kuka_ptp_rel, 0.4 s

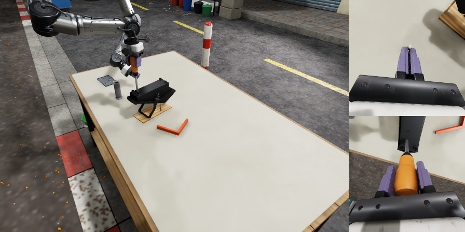R joints 58 38 -80 94 65 -81 -36, 511 -196 336, -1 0 -100, 100 1 -1, 37. L joints 14 15 -90 77 -40 -80 117, 312 68 100, 79 21 -57, 26 -97 0, 2. Torso joints 636. Base. Camera 1166 -1004 788, -37 70 -61, 88 47 0

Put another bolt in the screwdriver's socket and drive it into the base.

R: PTP_REL {A1 0.07, A2 0.03, A3 0.03, A4 0.32, A5 0.02, A6 -0.19, A7 0.24}
R: GRIP(0.0)
L: PTP_REL {A1 0.00, A2 -0.02, A3 0.00, A4 -0.05, A5 -0.01, A6 0.02, A7 0.02}
L: GRIP(0.4)
